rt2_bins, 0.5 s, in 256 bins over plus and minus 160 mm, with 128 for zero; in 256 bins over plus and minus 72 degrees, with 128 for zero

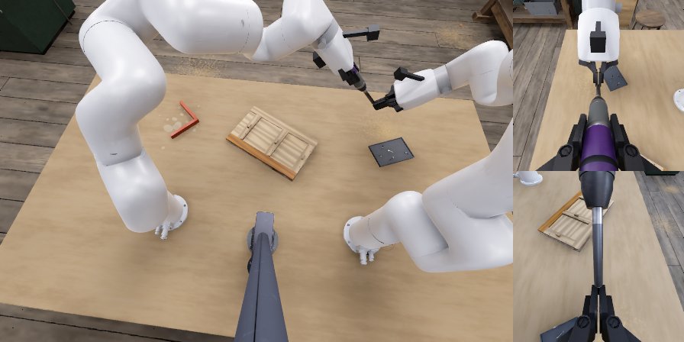R 471 -350 182, 0 71 -70, 100 0 0, 2. L 469 -205 295, 1 -71 -71, -100 -1 0, 29. Camera -100 7 785, 41 5 -91, 12 -99 0

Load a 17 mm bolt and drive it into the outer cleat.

0 128 128 132 107 128 127 255 128 128 128 128 128 128 255
